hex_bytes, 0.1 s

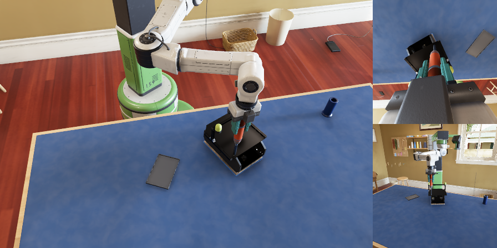R 187 800 679, -1 100 0, -94 -1 -33, 30. Base. Camera 1819, 0 75 66, 100 0 0

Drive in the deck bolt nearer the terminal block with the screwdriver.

803800806800800800FFC800800800
